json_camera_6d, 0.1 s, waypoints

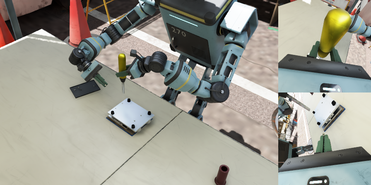R -182 -45 1612, 72 70 -3, -70 72 6, 2. L -86 -96 1430, -80 17 57, 37 -62 69, 35. Base. Camera 1136, 0 -74 -67
{"right": {"position": [-0.182, -0.045, 1.612], "rotation": [-0.064, 0.020, -0.998, -0.696, 0.716, 0.059], "gripper": 0.002}, "left": {"position": [-0.086, -0.096, 1.430], "rotation": [-0.470, -0.767, -0.437, 0.365, -0.619, 0.695], "gripper": 0.035}, "base": [0.000, 0.000, 0.000]}

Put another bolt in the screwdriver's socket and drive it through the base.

{"right": {"position": [-0.157, -0.034, 1.575], "rotation": [0.062, -0.604, -0.794, -0.570, 0.632, -0.525], "gripper": 0.000}, "left": {"position": [-0.141, -0.150, 1.450], "rotation": [-0.477, -0.766, -0.430, 0.365, -0.618, 0.696], "gripper": 0.025}, "base": [0.000, 0.000, 0.000]}
